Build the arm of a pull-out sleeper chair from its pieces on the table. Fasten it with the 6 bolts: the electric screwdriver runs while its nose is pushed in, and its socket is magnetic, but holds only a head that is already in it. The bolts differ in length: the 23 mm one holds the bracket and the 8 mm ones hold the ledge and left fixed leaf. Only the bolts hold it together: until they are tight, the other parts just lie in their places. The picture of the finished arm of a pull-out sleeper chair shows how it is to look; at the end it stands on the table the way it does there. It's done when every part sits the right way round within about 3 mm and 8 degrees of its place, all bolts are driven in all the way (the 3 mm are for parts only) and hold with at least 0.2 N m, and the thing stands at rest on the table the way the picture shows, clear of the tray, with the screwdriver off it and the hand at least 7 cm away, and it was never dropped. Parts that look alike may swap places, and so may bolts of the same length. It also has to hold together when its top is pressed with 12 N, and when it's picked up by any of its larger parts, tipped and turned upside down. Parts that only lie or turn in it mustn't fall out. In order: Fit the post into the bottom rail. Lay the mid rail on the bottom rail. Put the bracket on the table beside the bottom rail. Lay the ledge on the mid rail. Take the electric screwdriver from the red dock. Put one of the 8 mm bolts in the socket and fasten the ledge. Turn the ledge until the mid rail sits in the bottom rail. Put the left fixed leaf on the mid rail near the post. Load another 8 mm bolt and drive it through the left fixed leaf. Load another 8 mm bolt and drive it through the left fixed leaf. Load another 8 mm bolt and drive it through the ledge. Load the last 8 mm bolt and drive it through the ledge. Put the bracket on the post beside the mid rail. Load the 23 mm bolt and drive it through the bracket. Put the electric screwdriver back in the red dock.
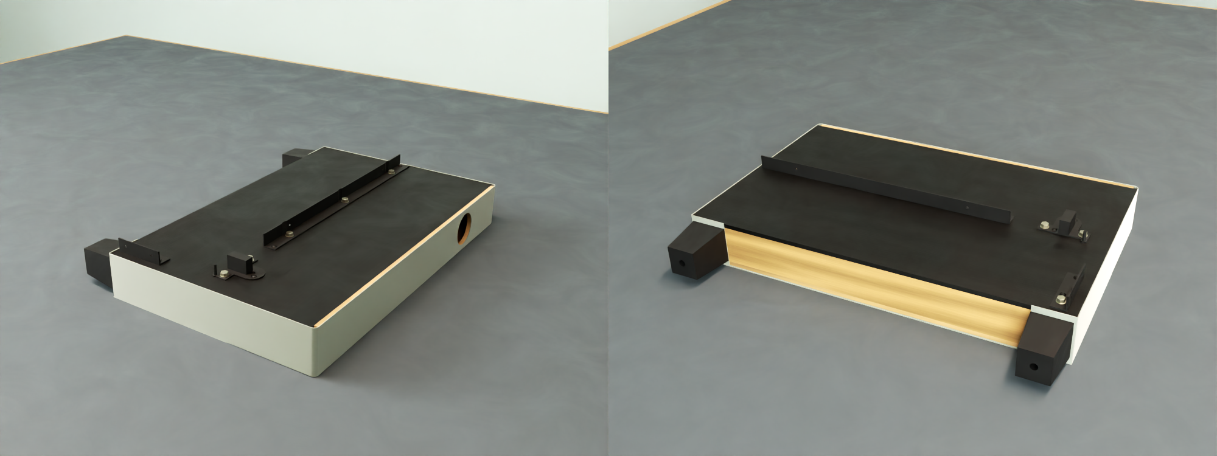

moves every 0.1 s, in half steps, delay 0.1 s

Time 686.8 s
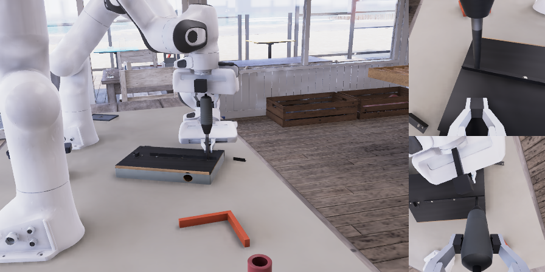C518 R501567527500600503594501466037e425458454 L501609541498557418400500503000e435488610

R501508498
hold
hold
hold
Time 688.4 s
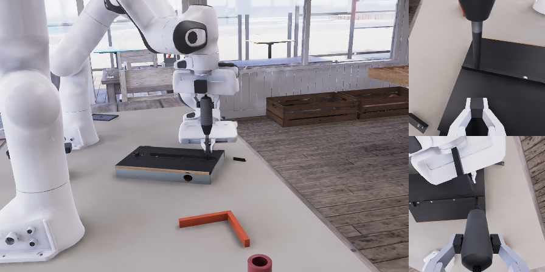C518 R501567527501600503594500467037e425459454 L501609541498557418400500503000e435488610

hold
hold
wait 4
R500504500
R500500500
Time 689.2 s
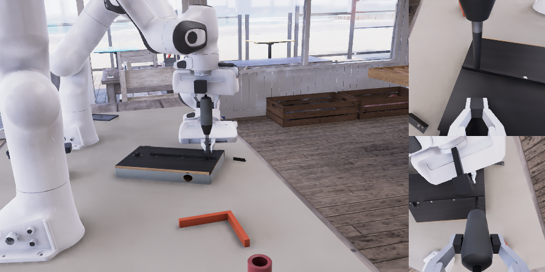C518 R501567527501600503594501466037e425458454 L501609541498557418400500503000e435488610

R500494500
R499484498
R499472498
R500454500
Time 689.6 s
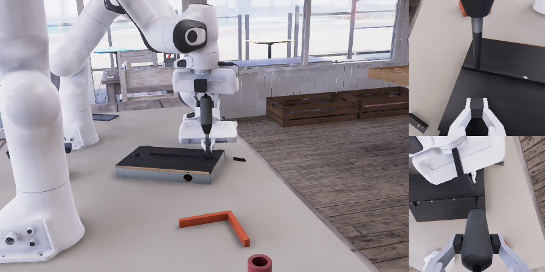C518 R500567527501600503594500466037e425458454 L501609541498557418400500503000e435488610

R502454501
R502464501
R500480500
hold
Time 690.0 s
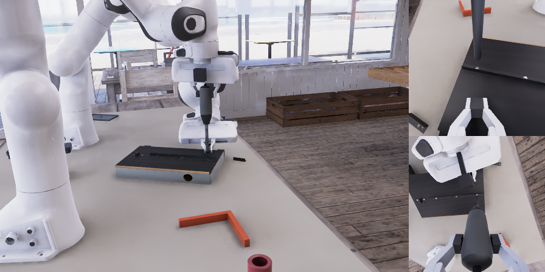C518 R500558527500600503594501466037e421457451 L501609541498557418400500503000e435488610

hold
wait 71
R500496500
R500490500 L499498502
R500480500 L498488506
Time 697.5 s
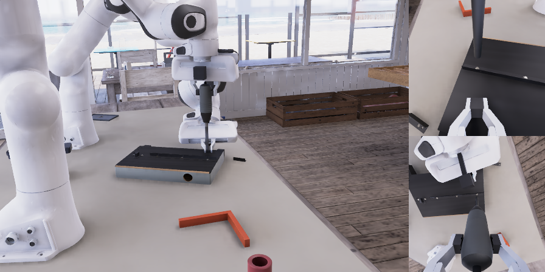C518 R500558527500600503594501466037e421457451 L501609541498557418400500503000e435488610

R502466494 L501472511501502498500
R503456482 L502460515501504496500
R510460455 L509464513505518491500
R515470427 L514476508510532484500
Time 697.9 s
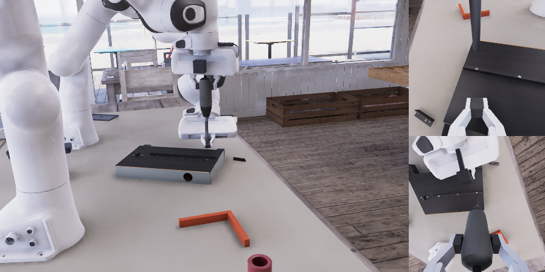C518 R501552525501600503594500466037e418456449 L501604543497557418400501504000e433484610

R518480410498500501500 L520490503514546477500
R519482408 L524494502516552471506
R522484404 L526500503518554472500
R522482404498502501500 L527502501518554472500
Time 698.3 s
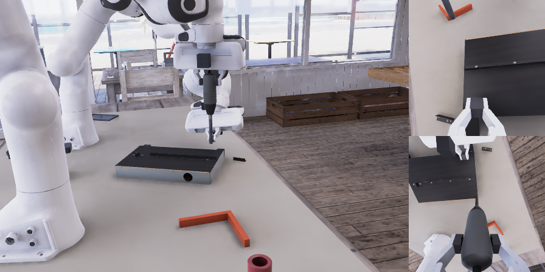C518 R504547508500600502594500467037e411455444 L505601545483566427407515535000e433484608

R520482408496502501500 L527506501518554470500
R519484414 L526508503518554470505
R516488434 L528508503518552470500
R509492457 L528510503518552472500
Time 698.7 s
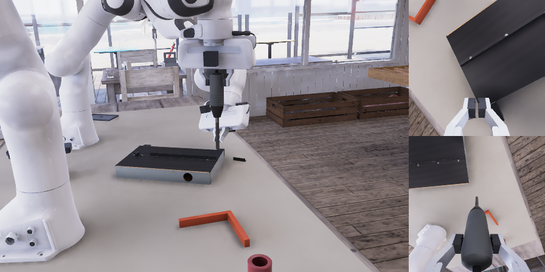C518 R508544489500600501594500466037e405455439 L510601545473579446434526570004e435488604

R505496481 L527512501518554472500
R502496494498500499500 L529512501517554469500
L530514504517552469500
R499498502 L529514501518552470504
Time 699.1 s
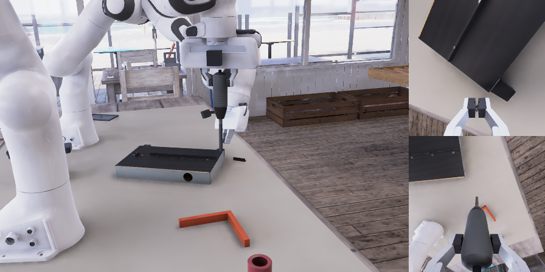C518 R510543483500600500594500466037e404455438 L516604546473591468473525593004e437492599

L529518501518554470500
L529520501518554470500
R500498500 L528522503516550471500
L527520499515548473500
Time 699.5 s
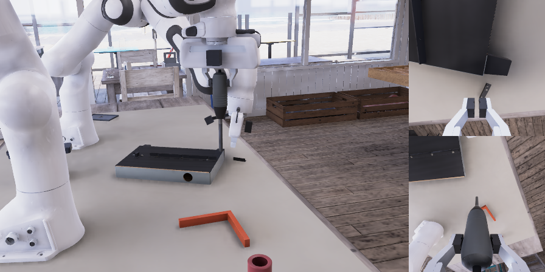C518 R510543483500600500594500466037e404455438 L523607547485598489516514598006e437495593

L522516502512536478500
L515510500508524486500
L506506500504512493500
hold
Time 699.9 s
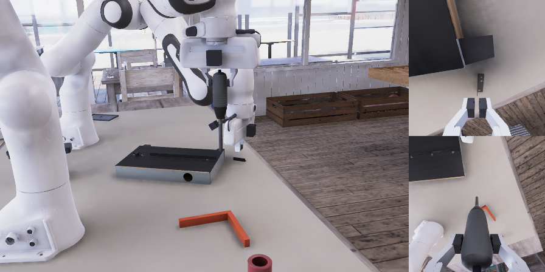C518 R510543483500600500594500466037e404455438 L527610547498600499542502591006e437497590

hold
hold
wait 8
L500502500
L500506500
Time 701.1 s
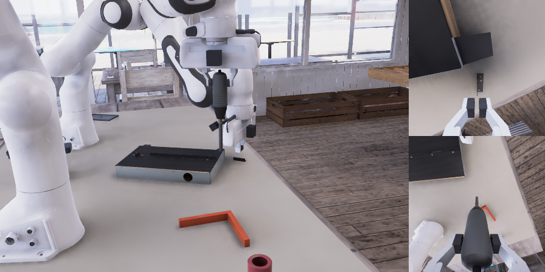C518 R510543483500600500594500466037e404455438 L528611547500600500545500589006e437497590

L500514500
L500522500
L500528500
L502528499
